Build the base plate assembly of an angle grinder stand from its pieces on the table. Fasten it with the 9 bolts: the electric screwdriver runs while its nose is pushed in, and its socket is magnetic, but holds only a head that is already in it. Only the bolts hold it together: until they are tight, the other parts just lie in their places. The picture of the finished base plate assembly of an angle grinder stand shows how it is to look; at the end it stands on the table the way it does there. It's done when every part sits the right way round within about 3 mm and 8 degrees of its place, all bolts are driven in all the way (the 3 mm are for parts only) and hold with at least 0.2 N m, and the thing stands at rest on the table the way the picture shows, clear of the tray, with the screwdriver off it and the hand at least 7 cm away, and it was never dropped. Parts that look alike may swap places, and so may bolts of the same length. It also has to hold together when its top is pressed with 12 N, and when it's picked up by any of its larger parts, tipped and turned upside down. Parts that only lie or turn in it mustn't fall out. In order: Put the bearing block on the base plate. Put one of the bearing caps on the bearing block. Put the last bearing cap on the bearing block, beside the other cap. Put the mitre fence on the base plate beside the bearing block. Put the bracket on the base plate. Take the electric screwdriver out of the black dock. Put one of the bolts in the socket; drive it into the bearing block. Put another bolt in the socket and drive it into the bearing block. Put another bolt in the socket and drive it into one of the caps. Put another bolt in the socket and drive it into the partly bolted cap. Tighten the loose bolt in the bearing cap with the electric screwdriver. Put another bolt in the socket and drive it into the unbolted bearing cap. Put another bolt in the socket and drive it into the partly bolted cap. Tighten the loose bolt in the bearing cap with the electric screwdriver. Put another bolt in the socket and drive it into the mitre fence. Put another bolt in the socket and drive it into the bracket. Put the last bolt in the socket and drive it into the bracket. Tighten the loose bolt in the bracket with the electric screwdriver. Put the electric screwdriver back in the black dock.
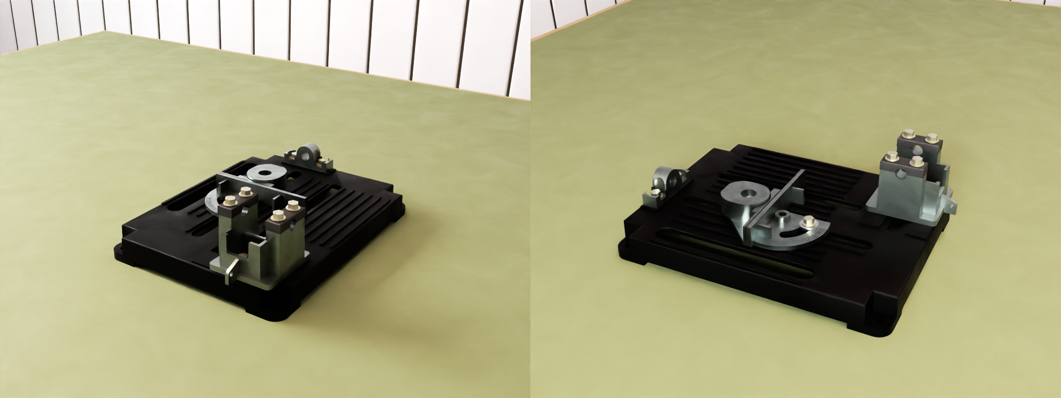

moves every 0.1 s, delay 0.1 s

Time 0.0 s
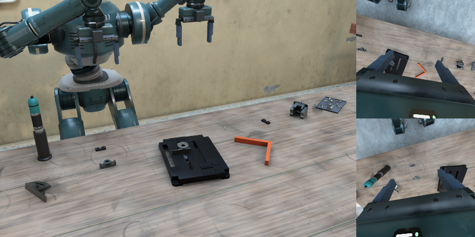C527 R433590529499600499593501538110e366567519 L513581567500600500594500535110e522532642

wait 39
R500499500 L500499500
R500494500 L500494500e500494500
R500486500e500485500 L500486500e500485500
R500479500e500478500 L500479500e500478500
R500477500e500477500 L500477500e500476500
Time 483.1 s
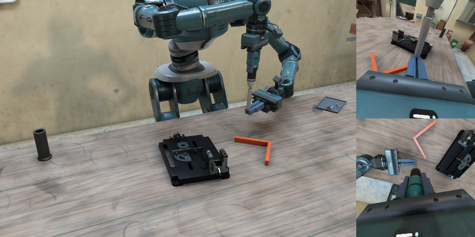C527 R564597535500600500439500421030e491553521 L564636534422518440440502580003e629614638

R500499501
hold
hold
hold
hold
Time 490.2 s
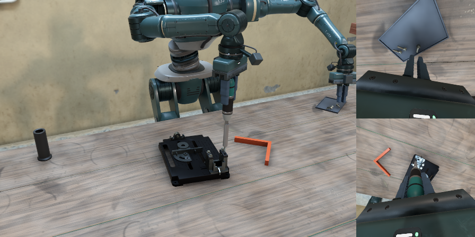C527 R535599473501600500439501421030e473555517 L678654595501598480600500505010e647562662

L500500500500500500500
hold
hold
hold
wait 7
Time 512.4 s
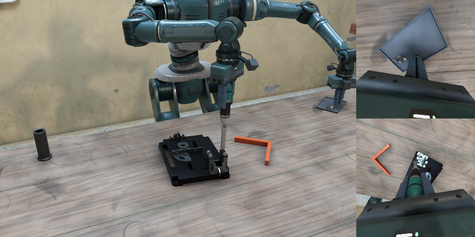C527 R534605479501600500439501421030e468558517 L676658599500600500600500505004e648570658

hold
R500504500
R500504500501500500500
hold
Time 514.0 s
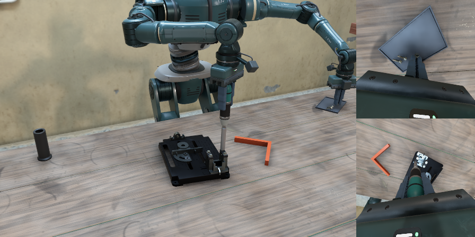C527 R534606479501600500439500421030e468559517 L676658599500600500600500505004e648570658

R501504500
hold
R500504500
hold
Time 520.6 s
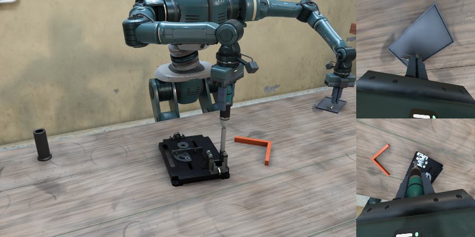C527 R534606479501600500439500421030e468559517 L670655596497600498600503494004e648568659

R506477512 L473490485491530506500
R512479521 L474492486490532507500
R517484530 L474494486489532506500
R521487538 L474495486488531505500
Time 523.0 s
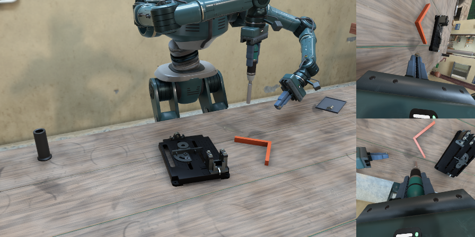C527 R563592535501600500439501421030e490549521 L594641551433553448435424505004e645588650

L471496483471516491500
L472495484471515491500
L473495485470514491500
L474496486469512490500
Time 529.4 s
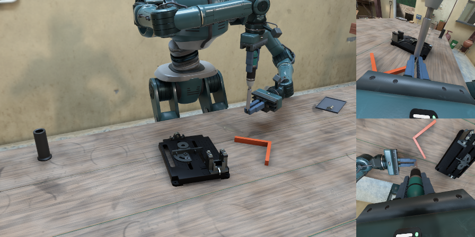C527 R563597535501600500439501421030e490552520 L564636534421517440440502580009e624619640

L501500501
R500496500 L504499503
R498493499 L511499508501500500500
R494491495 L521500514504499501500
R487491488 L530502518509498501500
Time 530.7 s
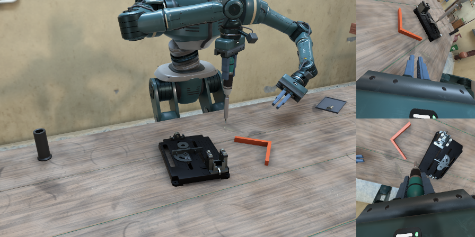C527 R536597511501600500439501421030e459555517 L599640555434555448425450543009e645585655

R463509468 L546509527528481500500
R464511467 L545510530527480499500
R465514467 L546510530527479499500
R466517469 L545510528526478498500
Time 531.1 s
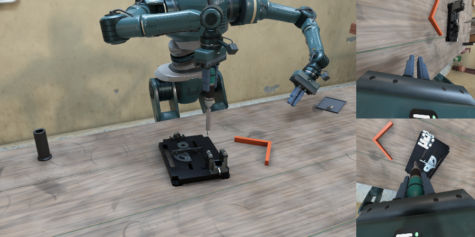C527 R522601499501600500439501421030e449557519 L617644566446572457419442503009e647574658

R470517473 L544510527524477497500
R475516479 L544510526523475495500
R484511487 L543510526522474494500
R491507493 L541509526520474494500
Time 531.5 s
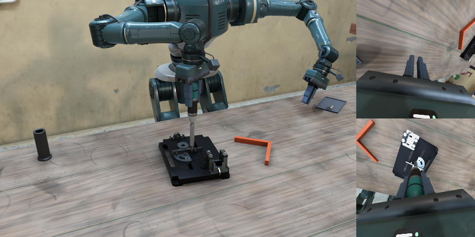C527 R508609487501600501439501421030e440561522 L638648579465589472425455451009e648565661

L538509525519473493500
L536509523518472491500
L533510520516472490500
L530510518514473490500
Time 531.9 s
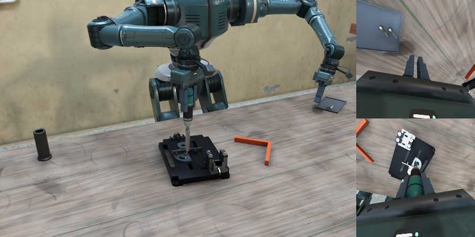C527 R507610486501600500439501421030e440561522 L654652590484598487449480416009e648564661

L526509516511476491500
L522508514509480492500
L515507510506487494500
L509505506503493497500
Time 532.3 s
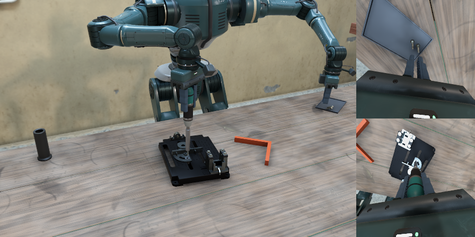C527 R507610486501600500439501421030e440561522 L663655596498600498475497403009e648566661

L504502503
hold
hold
hold
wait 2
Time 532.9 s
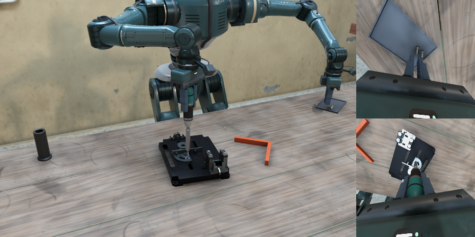C527 R507610486501600500439501421030e440561522 L665656597500600501481501402009e648567660

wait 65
R500500500 L499501501
R500501499 L497503501
R499503499 L495506501500501500500
R499504499 L493508501
R499505499 L494509501500501500500
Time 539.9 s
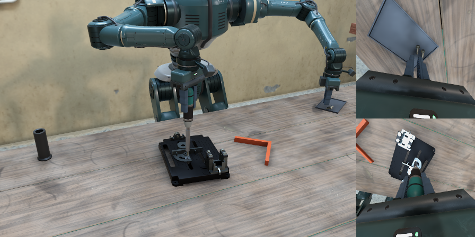C527 R507611485501600500439501421030e440562522 L664657598500600501481501402009e648567660

R500505500 L497509501
R500504500 L501508500
R500502500 L505504499
L508501499
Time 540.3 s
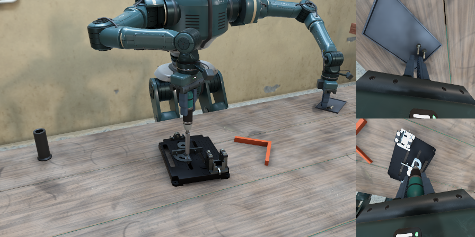C527 R506614485501600500439501421030e440563522 L663661598500600501480501402009e648570660

L510499499
L510500499
L509500499
L506501498
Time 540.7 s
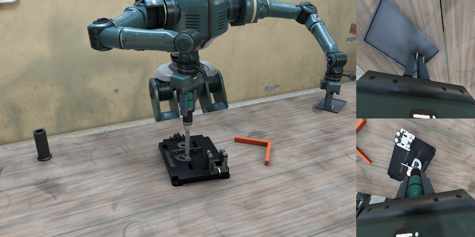C527 R506614485501600500439501421030e440563522 L667661597500600501480501402009e648571659

hold
L501501499
L500501500500500499491
hold
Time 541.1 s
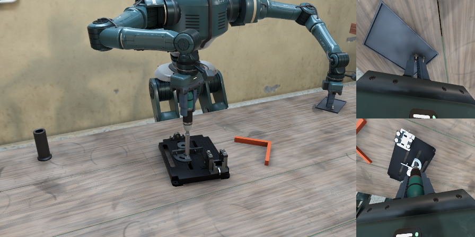C527 R506614485501600500439501421030e440563522 L668661597500600501480501402009e648572659

L500501501500500500500
hold
hold
hold
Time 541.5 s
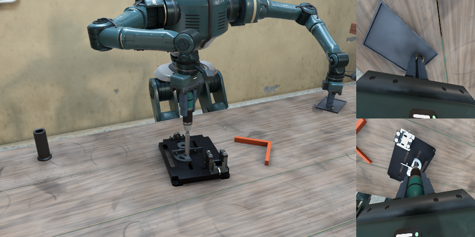C527 R506614485501600500439501421030e440563522 L668661597501600500480500402004e648572659

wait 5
R501500501
R501502501
R500504500
R500505500
R500503500
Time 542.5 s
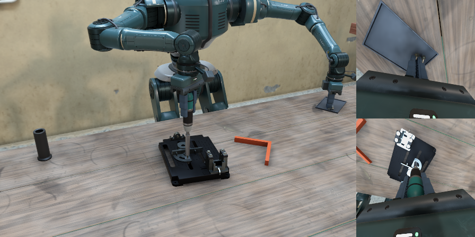C527 R506615485501600500439501421030e440563522 L668661597501600500480500402004e648572659

R500501501
R501500501
R501500500
hold
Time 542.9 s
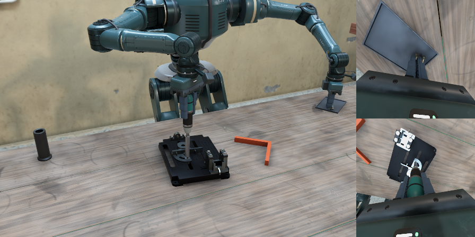C527 R507616485501600500439501421030e440564522 L668661597501600500480500402004e648572659

hold
R500500501
hold
R499500501
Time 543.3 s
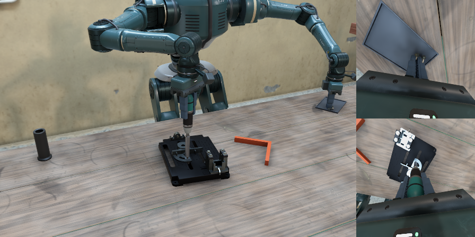C527 R507616485501600500439501421030e440564522 L668661597501600500480500402004e648572659

R499500500
R499500499
R500500498
hold
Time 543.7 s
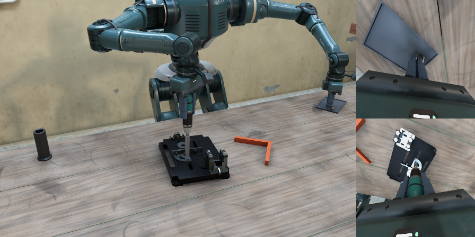C527 R506616485501600501439502421030e440564522 L668661597501600500480500402004e648572659

R502501499
hold
R502500500
R502500501
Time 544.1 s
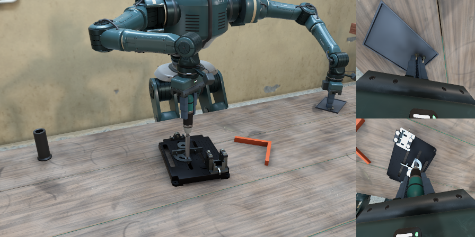C527 R507616485500600501439501421030e441564522 L668661597501600500480500402004e648572659

R501500502
R500501502
R499501500
R499502499
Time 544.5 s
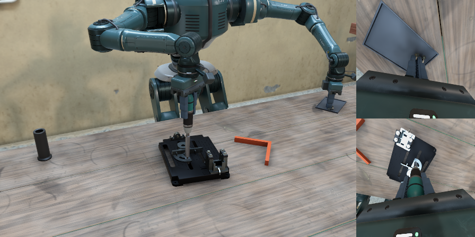C527 R507616485500600500439500421030e440564522 L668661597501600500480501402004e648572659

hold
R500504499
R500505499
hold
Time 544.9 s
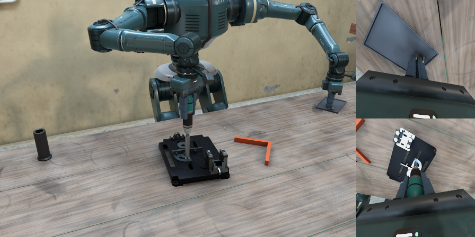C527 R506616485501600501439501421030e440564522 L668661597501600500480500402004e648572659

R500504500
hold
R500504500
hold
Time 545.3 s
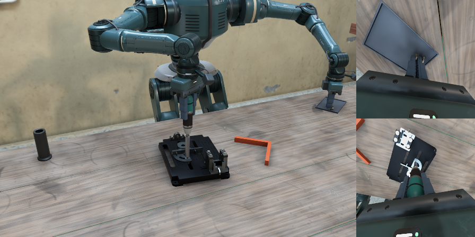C527 R506617485501600500439501421030e440564522 L668661597501600500480500402004e648572659

R500505500
hold
hold
R500504500
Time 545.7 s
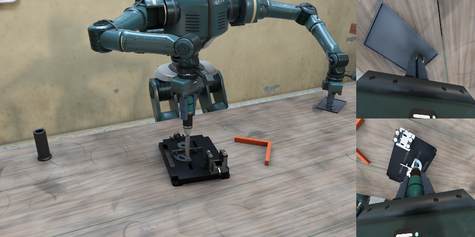C527 R506617485501600500439501421030e440564522 L668661597501600500480500402004e648572659

R500505500
hold
R500505500
hold
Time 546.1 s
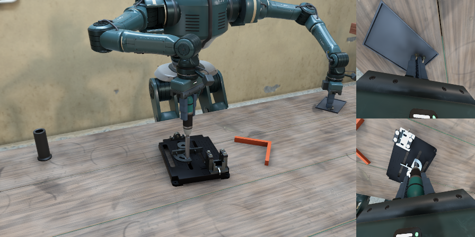C527 R506617485501600500439501421030e440564522 L668661597501600500480500402004e648572659

hold
hold
R500505499
hold
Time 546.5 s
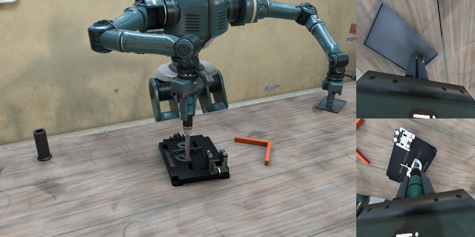C527 R506618485501600500439501421030e440564522 L668661597501600500480500402004e648572659

R500505500
hold
hold
R499505499
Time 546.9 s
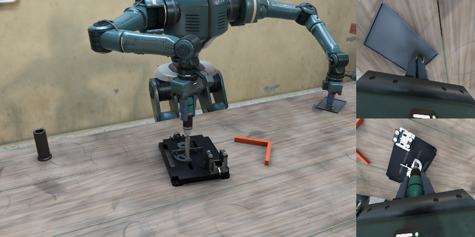C527 R506618485501600500439501421030e440565522 L668661597501600500480500402004e648572659

R500505499
hold
R500505500
R500505500
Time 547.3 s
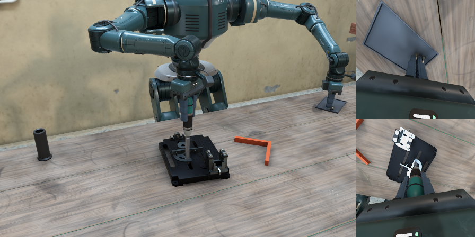C527 R507618485501600501439501421030e440565522 L668661597501600500480500402004e648572659

hold
hold
hold
hold
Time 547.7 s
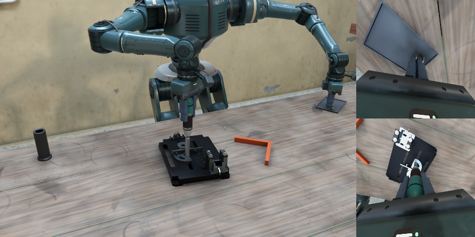C527 R506618485501600500439501421030e440565522 L668661597501600500480500402004e648572659

hold
hold
hold
hold
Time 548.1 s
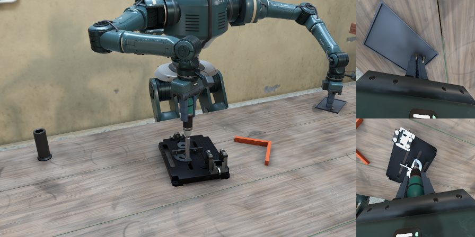C527 R507618485501600500439501421030e440565522 L668661597501600500480500402004e648572659

hold
hold
hold
hold
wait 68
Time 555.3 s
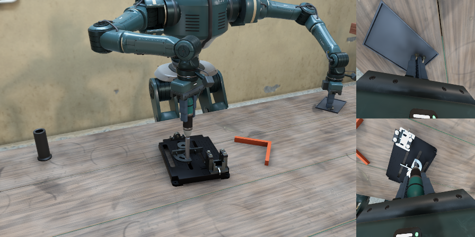C527 R507618485501600500439501421030e440565522 L668661597501600500480500402004e648572659

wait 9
L500500500
R500502500 L500497500
R500499500 L496492498500501500500
R500496500500500500500 L490486493499503501500
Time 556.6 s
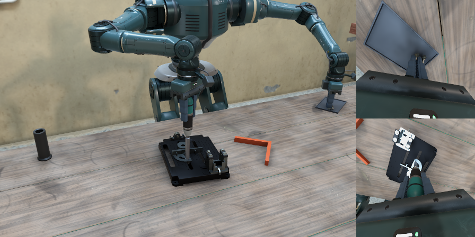C527 R507618485501600500439501421030e440565522 L668660597501600500479501402004e648570659

R500489501 L482483488497508504500
R502478502 L474482484494514506500
R507468507 L469484482491520508500
R513465512 L465488480488524510500
